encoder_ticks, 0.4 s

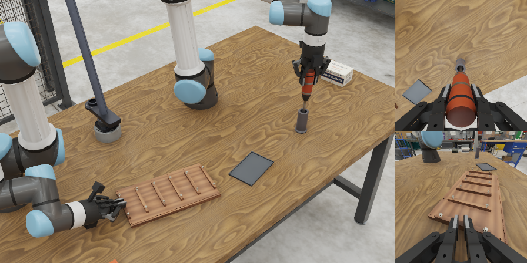R joints -22 12 148 117 36 41, 367 -187 41, -6 90 -43, 100 7 0, 10. L joints -38 -6 113 107 90 -68, 480 575 233, 0 0 -100, 50 87 0, 38. Camera 1312 -627 1140, -60 49 -63, 65 76 -2
1799,2181,3736,3384,2452,2519,10,1619,1974,3336,3263,3071,1279,38

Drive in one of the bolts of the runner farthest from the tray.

1802,2186,3738,3402,2456,2531,11,1673,1931,3239,3115,3068,1333,0
